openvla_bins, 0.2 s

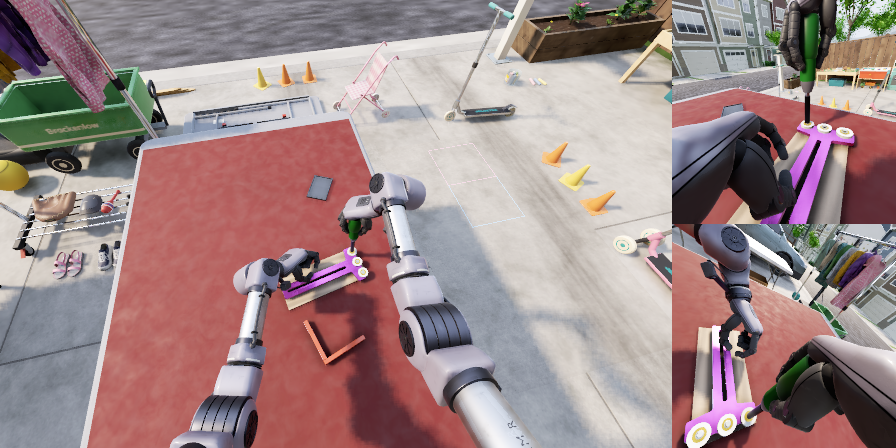R 54 19 817, -3 56 83, -94 -29 16, 23, tips 15 28 124, 22 65 125, 5 67 125, -12 43 56, -28 40 51. L -68 149 881, 54 50 68, -32 87 -38, 5, tips 16 -32 108, 22 -60 109, 5 -44 74, -11 -40 66, -27 -38 59. Base. Head 0 58. Camera 1627, 0 -53 -85

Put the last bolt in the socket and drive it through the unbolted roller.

128 128 128 128 128 128 21 128 128 128 128 128 128 128 128 128 128 128 128 128 128 128 128 128 128 128 128 128 13 128 128 128 128 128 128 128 128 128 128 128 128 128 128 128 128 128 128 128 128
